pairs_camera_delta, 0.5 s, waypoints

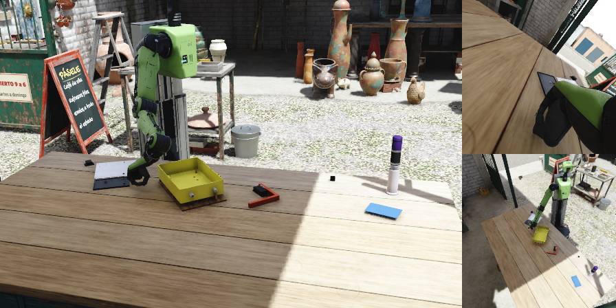R -370 130 1905, 1 93 36, -92 -13 38, 0, tips 18 41 105, 19 54 107, 6 44 66, -10 42 58. Base. Camera 1590, -3 -93 -37

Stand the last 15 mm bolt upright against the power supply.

position x=+3 y=+19 z=+7 rotation rx=-0.4 ry=+0.2 rz=-1.0 thumb thumb_x=+0 thumb_y=+2 thumb_z=-1 index index_x=+0 index_y=-2 index_z=-1 middle middle_x=+0 middle_y=+0 middle_z=-1 ring ring_x=+0 ring_y=+0 ring_z=+0 | base forward=+0 left=+0 turn_left=+0.0
